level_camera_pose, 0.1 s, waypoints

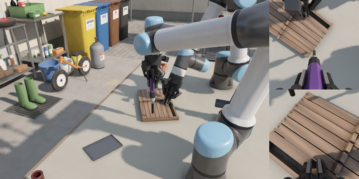R 170 641 1081, -35 90 -27, -62 -1 79, 9. L 76 471 950, 0 100 0, 65 0 -76, 27. Camera 1454, -1 47 88, 100 2 0
R542660520465590473438499579009 L519618487500600500565500424027

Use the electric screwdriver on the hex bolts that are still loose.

R542662520466590473437499578009 L519618487500600500565500424017
